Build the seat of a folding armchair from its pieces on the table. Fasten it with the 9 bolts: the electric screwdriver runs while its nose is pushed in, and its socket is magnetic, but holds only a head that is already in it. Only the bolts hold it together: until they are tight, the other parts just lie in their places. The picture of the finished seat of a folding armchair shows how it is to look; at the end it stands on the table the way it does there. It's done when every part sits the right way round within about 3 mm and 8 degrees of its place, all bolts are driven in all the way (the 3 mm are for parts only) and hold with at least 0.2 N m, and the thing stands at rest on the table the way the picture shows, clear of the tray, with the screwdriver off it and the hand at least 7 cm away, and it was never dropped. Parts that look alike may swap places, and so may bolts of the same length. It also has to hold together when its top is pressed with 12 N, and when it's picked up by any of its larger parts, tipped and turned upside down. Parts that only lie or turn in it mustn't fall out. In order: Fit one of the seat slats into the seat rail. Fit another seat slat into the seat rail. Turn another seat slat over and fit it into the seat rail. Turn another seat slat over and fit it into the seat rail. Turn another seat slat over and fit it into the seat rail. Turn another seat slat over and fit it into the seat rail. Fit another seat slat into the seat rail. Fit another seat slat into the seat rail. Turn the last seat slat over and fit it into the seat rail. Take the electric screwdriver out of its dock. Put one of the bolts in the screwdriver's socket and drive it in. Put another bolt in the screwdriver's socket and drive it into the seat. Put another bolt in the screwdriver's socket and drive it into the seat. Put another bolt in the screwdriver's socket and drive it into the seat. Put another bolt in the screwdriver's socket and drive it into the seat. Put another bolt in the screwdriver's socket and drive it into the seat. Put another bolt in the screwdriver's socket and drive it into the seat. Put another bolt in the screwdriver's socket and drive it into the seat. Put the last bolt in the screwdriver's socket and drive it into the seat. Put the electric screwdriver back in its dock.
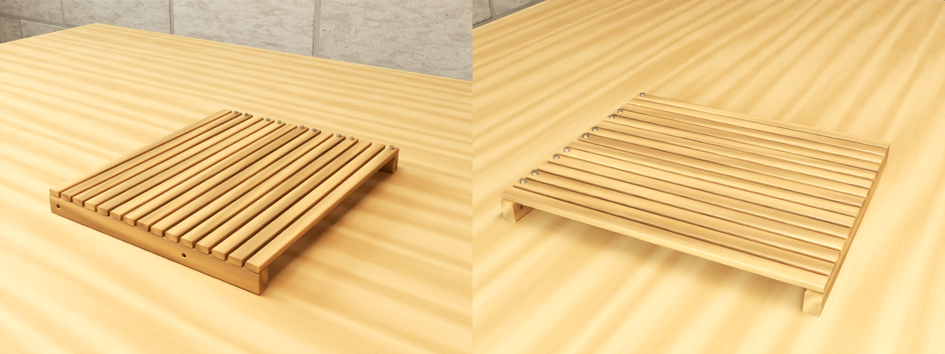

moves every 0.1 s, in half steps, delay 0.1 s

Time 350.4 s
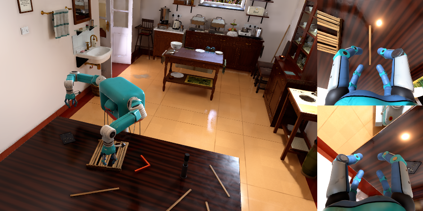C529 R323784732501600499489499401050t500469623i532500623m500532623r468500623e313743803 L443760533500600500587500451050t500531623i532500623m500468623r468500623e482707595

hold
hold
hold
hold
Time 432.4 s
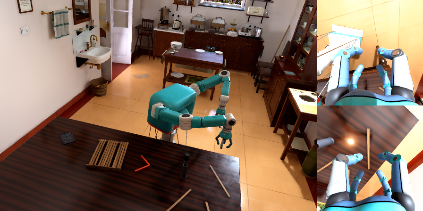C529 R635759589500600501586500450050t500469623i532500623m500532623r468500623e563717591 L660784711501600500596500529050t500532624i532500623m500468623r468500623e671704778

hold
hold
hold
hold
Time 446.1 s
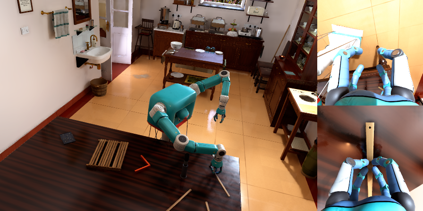C529 R633823587501600501586500450014t500486621i514500622m500514622r484500622e560761591 L660784711501600500596500529050t500532624i532500623m500468623r468500623e671704778

hold
hold
hold
hold
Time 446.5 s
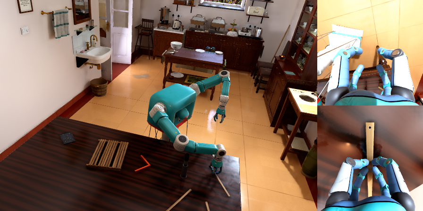C529 R633823587501600501586500450014t500486621i514500622m500514622r484500622e560761591 L660784711501600500596500529050t500532624i532500623m500468623r468500623e671704778

hold
hold
hold
hold
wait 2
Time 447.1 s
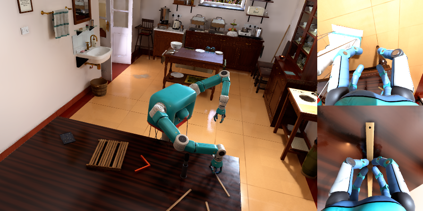C529 R633823587501600501586500450014t500486621i514500622m500514622r484500622e560761591 L660784711501600500596500529050t500532624i532500623m500468623r468500623e671704778

hold
hold
hold
hold
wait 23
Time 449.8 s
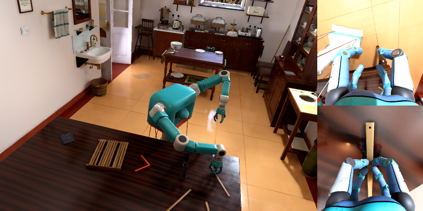C529 R633823587501600501586500450014t500486621i514500622m500514622r484500622e560761591 L660784711501600500596500529050t500532624i532500623m500468623r468500623e671704778

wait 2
R497492497
R497476497
R499458499
R496448501
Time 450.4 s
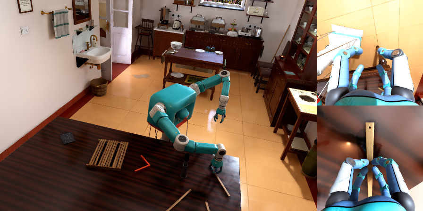C529 R632821587501600501586500449014t500486621i514500622m500514622r484500622e560760590 L660784711501600500596500529050t500532624i532500623m500468623r468500623e671704778

R490442501
R482434498
R472424496
R461414493
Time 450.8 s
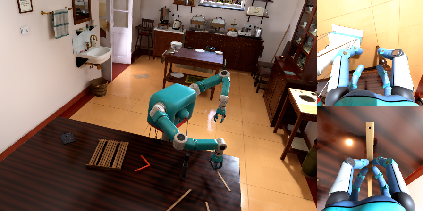C529 R630808587501600501586500449014t500486621i514500622m500514622r484500622e557755587 L660784711501600500596500529050t500532624i532500623m500468623r468500623e671704778

R455406490
R455406490e461452473
R454404492
R451404492
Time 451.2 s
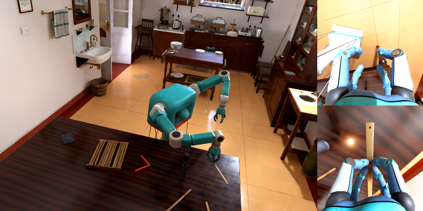C529 R620789584501600500586499449014t500486621i514500622m500514622r484500622e549746581 L660784711500600500596500529050t500532624i532500623m500468623r468500623e671704778

R451406492e461446485
R454408492e461434488
R451414492500506500500e455428490
R442430488500516500500e447442490 Le500506503
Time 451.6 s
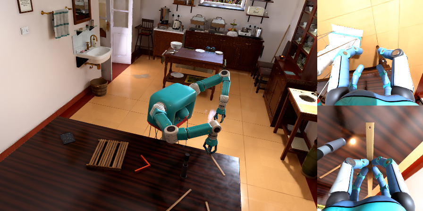C529 R611771582501600500586499450014t500486621i514500622m500514622r484500622e540734577 L660783711501600500596499529050t500532624i532500623m500468623r468500623e672703778

R431444482500526500500e432446492
R416470481501538501500
R406478479500548500500
R397494476500554500500e398482500
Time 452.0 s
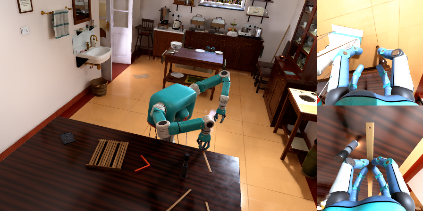C529 R597760579501600500575499434014t500486621i514500622m500514622r484500622e525723575 L660784711500600500596500529050t500532624i532500623m500468623r468500623e672704778

R396498477501556501500
R394496479501558501500
R394496479499558501500
R396496480499558501500
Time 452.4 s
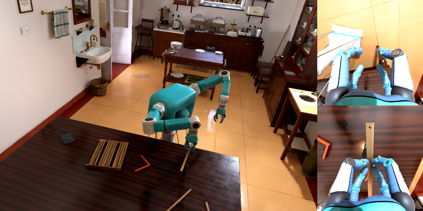C529 R574760574501600500541500409014t500486621i514500622m500514622r484500622e502720576 L660784711501600500596500529050t500532624i532500623m500468623r468500623e672704778

R399496480500556500500
R400494479500556500500
R400496479500556500500
R400498476500558500500
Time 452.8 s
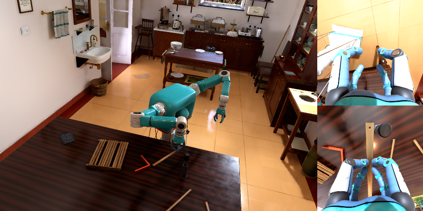C529 R552759569500600500499500400014t500487621i514500622m500514622r484500622e481715585 L660784711500600500596500529050t500532624i532500623m500468623r468500623e672704778

R399498477501558501500
R399496477501556501500e440480562
R399494477499556501500
R396494477499556501500
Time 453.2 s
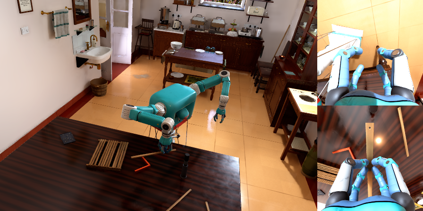C529 R528760563500600500452500412014t500487621i514500622m500514622r484500622e466709598 L660784711500600500596500529050t500532624i532500623m500468623r468500623e672704778

R394496479499558501500
R397498479499558501500e467486553
R399496477500556500500
R399496477500556500500
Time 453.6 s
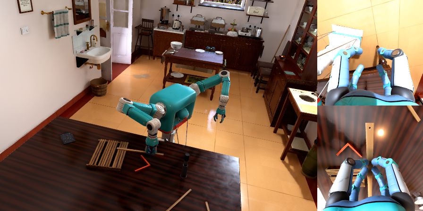C529 R505759557500600500419500441014t500487621i514500622m500514622r484500622e457705611 L660783711501600500596500529050t500532624i532500623m500468623r468500623e672704778

R397498479499558501500
R396496480499558501500
R394494481499556501500
R399496480499556501500
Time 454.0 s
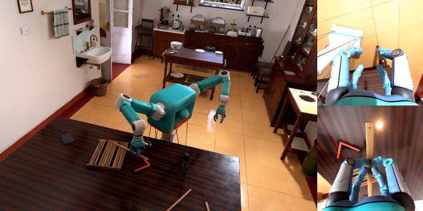C529 R482759552499600500402499480014t500487621i514500622m500514622r484500622e454703619 L660784711501600500596500529050t500532624i532500623m500468623r468500623e672704778

R403500479499556501500e496502507
R410508480500550500500
R425522485500542500500
R445544489499532501500
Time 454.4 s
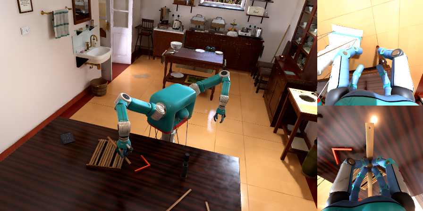C529 R462761548500600500402500520014t500487621i514500622m500514622r484500622e453703621 L660783711501600500596500529050t500532624i532500623m500468623r468500623e672704778

R465566492499520501500
R482584495
R493592498
R500592500
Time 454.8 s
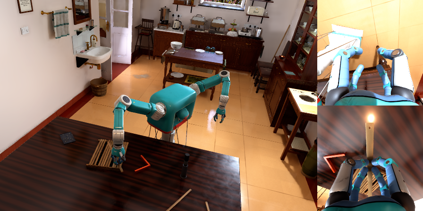C529 R455777546499600500405499532014t500487621i514500622m500514622r484500622e454705618 L660784711501600500596500529050t500532624i532500623m500468623r468500623e672704778

R501580501
R501562501
R501538501
R501514501
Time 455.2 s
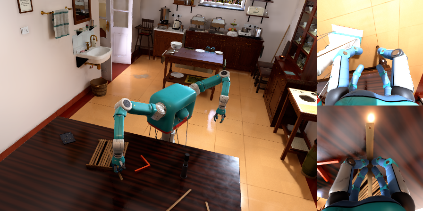C529 R456794546499600499405499532014t500487621i514500622m500514622r484500622e455708613 L660784711501600500596500529050t500532624i532500623m500468623r468500623e672704778

hold
R499496501
hold
hold
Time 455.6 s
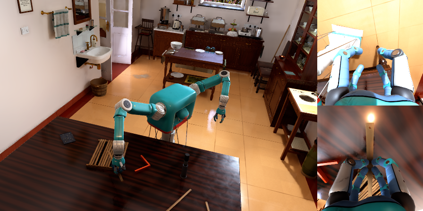C529 R456795546499600499405499532014t500487621i514500622m500514622r484500622e455708612 L660784711501600500596500529050t500532624i532500623m500468623r468500623e672704778

hold
B500500499
R493496504499502499500 L500496497 B502500493
R477496513499504499500 L499496487500504500500 B505500480
